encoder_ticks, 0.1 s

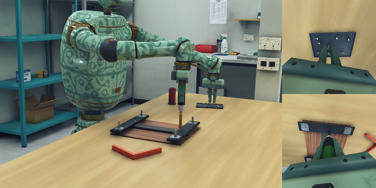R joints 91 35 -77 70 119 -115 52, 606 -263 162, 0 0 -100, 35 -94 0, 30. L joints 74 46 -75 75 103 -97 149, 566 337 34, 0 0 -100, -100 -3 0, 13. Torso joints 276. Base. Camera 1163 -1779 502, -43 88 -20, 90 44 2
3079,2451,1168,2848,3400,737,2636,30,2888,2568,1195,2898,3220,941,3742,13,276,0,0,2048

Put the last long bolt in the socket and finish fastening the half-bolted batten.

3080,2451,1167,2849,3401,736,2637,0,2891,2580,1193,2896,3227,942,3807,16,276,0,0,2048
